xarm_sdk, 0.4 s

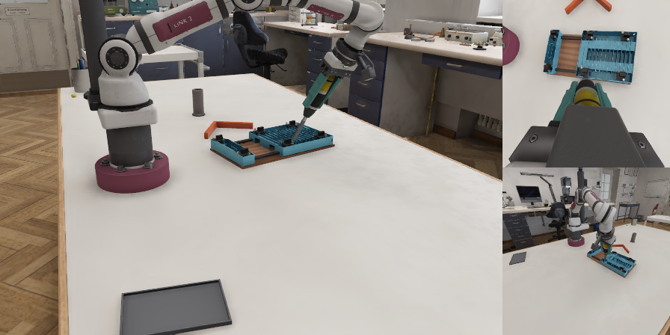R 458 -47 913, -30 42 -86, 95 26 -20, 33. Camera -107 -1009 1186, 35 86 -38, 93 -38 0
arm.set_servo_cartesian([458.0, -46.6, 913.2, -166.6, -28.4, 98.6])
arm.set_gripper_position(355)

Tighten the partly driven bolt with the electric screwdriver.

arm.set_servo_cartesian([426.5, -10.9, 932.9, -174.6, -15.5, 101.9])
arm.set_gripper_position(9)
